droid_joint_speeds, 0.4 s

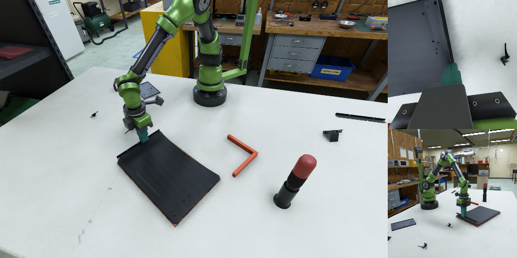R joints 44 35 -30 105 8 54 -28, 159 -389 44, -1 0 -100, -95 -31 1, 0. Camera 678 -441 542, -65 33 -69, 47 88 -2

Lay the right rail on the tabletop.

[0.01, 0.01, 0.01, 0.00, 0.02, -0.02, 0.00, 0.97]
